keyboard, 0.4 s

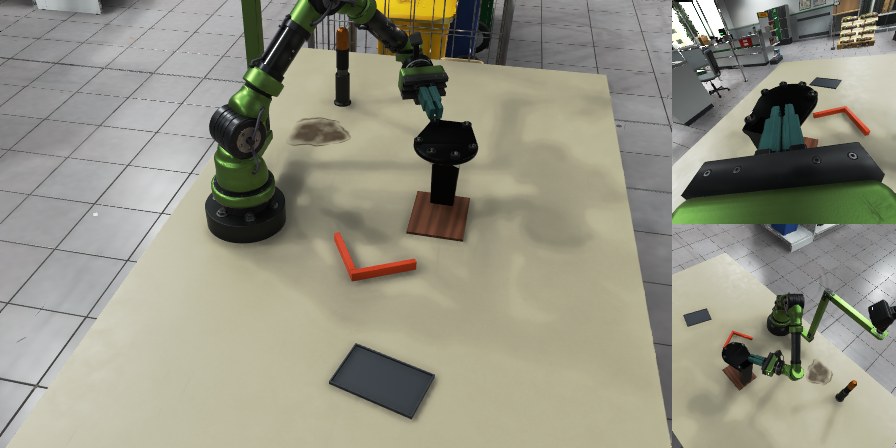R 198 675 1257, 17 18 -97, -99 0 -17, 6. Camera 898, 0 61 79, 100 1 0

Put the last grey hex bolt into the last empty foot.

> e1 z14
